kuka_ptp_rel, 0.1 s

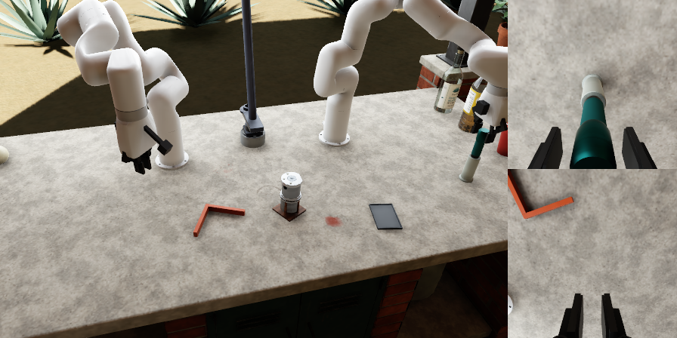R joints 56 -37 -54 127 -30 78 -32, 431 -411 270, 0 0 -100, 72 -69 0, 17. L joints -19 9 -28 113 4 58 42, 414 693 196, 1 2 -100, 100 2 1, 56. Camera 1367 -335 930, -77 19 -61, 24 97 0

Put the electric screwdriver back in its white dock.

L: PTP_REL {A1 0.04, A2 -0.09, A3 0.01, A4 -0.21, A5 -0.06, A6 0.28, A7 0.09}
L: GRIP(56.0)
